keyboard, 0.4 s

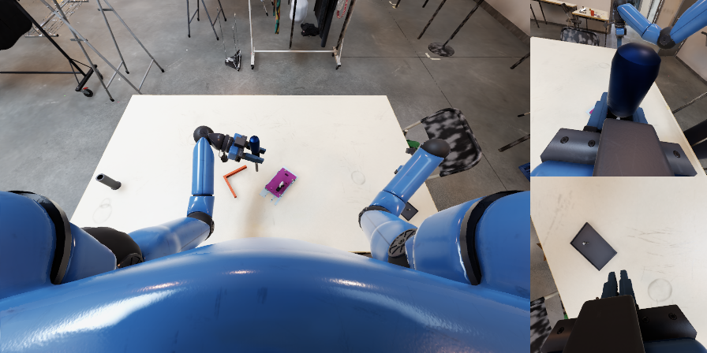R 582 706 306, 8 98 -17, -100 8 -3, 8. L -15 586 387, 93 34 -16, -16 -1 -99, 35. Base. Head 0 63. Camera 821, 0 89 45, 100 0 0

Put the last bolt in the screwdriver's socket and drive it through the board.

R> d37 f35 s57 k1 e26 j4 L> x35
